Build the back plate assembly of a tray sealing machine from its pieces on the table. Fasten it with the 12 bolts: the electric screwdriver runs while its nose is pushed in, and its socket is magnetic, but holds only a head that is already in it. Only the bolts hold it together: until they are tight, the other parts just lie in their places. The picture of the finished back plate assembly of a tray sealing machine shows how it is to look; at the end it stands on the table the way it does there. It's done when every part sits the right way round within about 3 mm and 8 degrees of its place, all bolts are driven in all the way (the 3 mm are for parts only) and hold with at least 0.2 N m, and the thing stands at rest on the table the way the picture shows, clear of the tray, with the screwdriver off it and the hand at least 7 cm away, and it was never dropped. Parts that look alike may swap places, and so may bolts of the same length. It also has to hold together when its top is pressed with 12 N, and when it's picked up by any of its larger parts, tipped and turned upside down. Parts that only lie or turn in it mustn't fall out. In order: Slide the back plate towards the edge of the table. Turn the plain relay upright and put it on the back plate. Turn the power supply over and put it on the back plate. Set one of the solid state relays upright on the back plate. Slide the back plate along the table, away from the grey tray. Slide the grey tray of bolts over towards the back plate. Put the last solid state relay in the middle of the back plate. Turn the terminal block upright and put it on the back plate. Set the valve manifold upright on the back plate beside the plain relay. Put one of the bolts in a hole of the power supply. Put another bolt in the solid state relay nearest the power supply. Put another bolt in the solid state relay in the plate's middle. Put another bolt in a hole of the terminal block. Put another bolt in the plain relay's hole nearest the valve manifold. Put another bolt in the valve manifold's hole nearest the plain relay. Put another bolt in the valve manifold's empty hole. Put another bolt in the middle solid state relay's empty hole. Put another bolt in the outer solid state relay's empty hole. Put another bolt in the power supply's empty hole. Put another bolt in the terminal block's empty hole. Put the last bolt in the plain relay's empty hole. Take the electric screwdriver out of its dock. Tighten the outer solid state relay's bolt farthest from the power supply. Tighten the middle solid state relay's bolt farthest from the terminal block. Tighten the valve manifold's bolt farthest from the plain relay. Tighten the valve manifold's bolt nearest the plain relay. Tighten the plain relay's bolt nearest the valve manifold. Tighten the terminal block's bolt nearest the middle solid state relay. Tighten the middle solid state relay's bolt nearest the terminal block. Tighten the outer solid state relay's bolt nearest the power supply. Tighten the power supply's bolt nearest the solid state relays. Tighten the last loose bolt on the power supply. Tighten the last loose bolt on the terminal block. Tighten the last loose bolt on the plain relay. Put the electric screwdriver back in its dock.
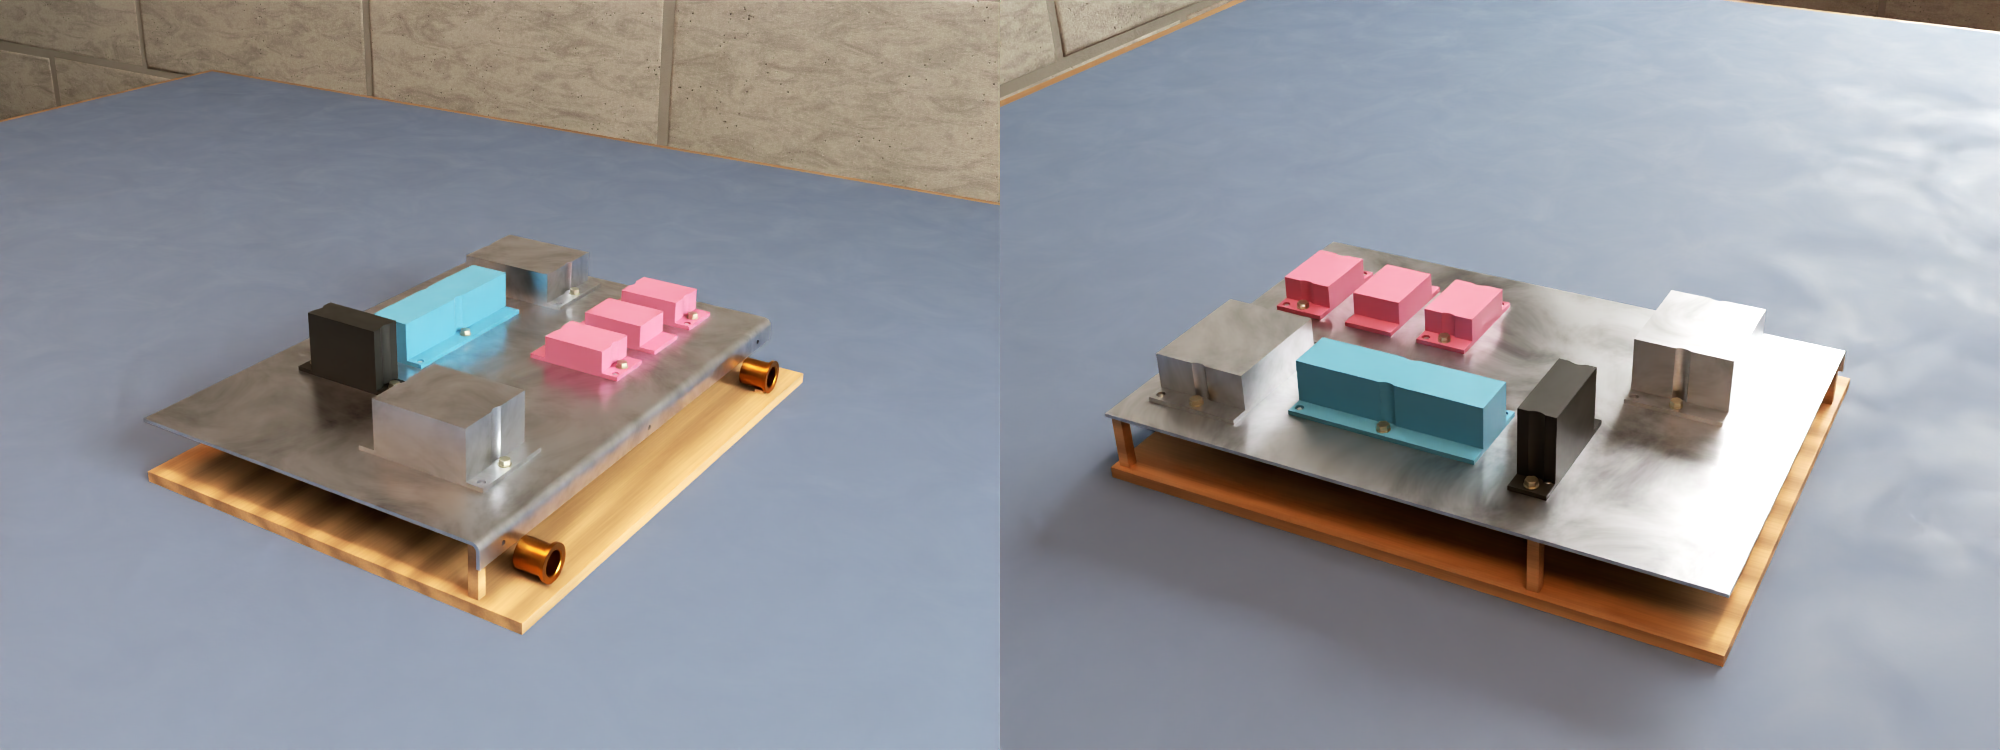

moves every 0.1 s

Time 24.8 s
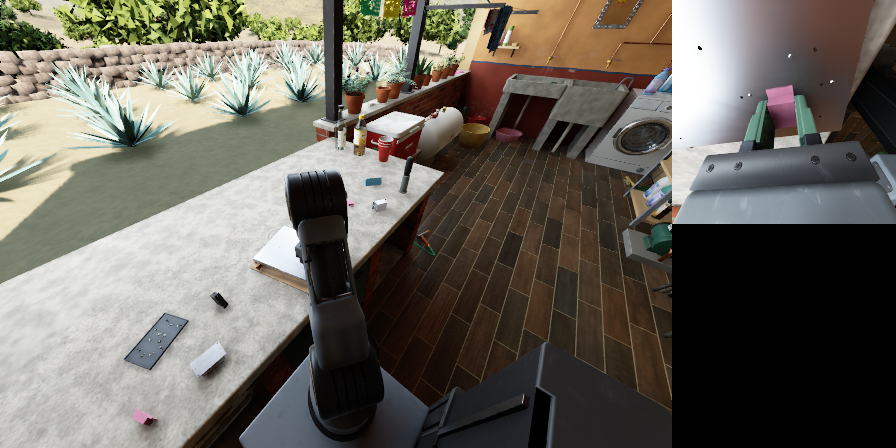C542 R477674379500600500591500459028e491559327 E450542

hold
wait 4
R501500500499501500514
R501500500499501500512
hold
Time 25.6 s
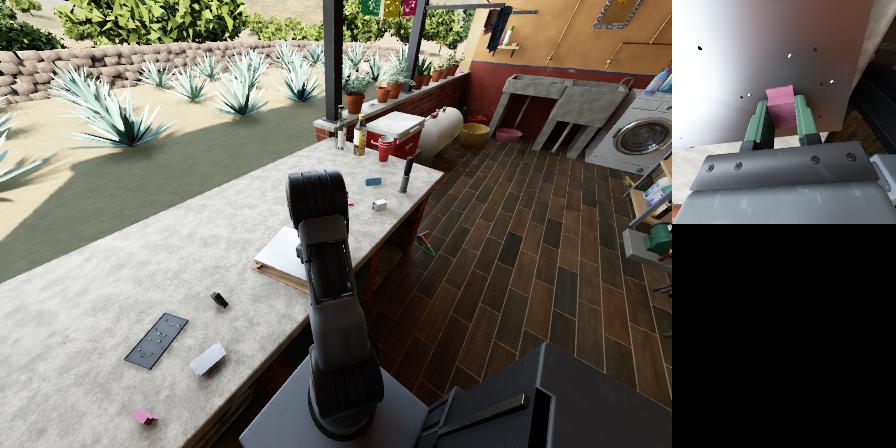C542 R478674379500600500591500458028e492559327 E450542

hold
hold
R500500500
R500500500500500500537
R500498500
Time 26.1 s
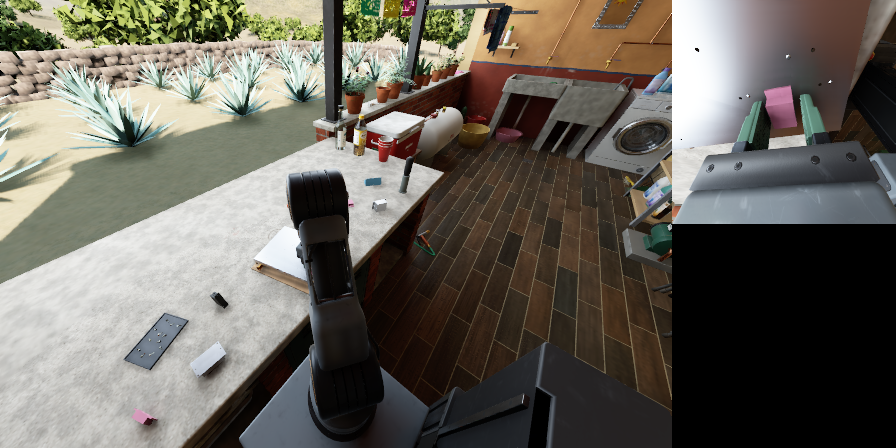C542 R478674379500600499590500457040e492559327 E450542

R500495500
R500490500
R500484500
R500481500
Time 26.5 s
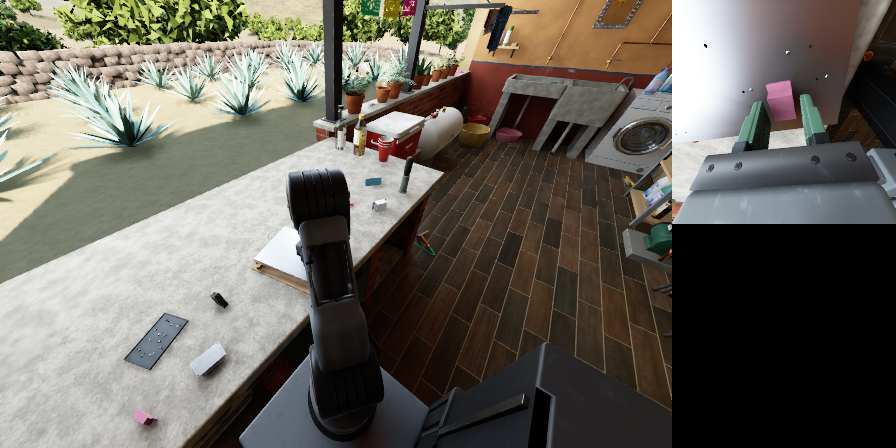C542 R478670379500600500591500458040e492556325 E450542

R500481500
R500485501
R500490501
R500495500
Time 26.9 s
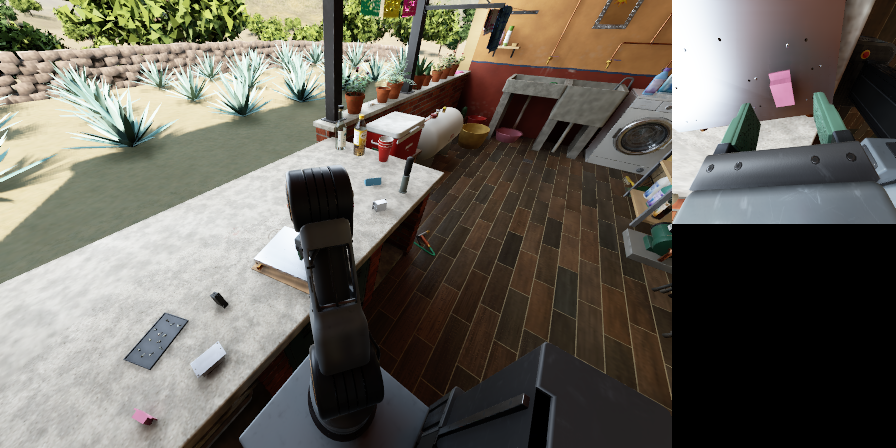C542 R478664379500600500591500458072e493554321 E450542

hold
hold
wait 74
R500499500
R500496500
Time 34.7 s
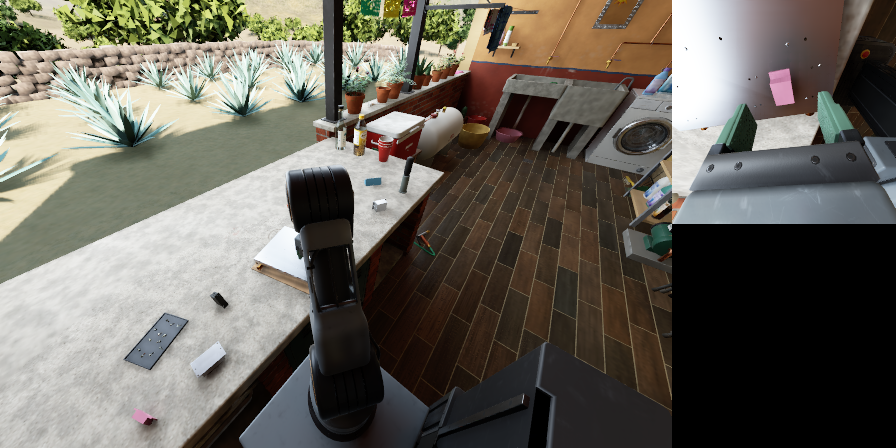C542 R478663379500600500591500458077e493554321 E450542

R497493499500498500500
R491490497499495500500
R481489493498490501460
R472490489497485501460
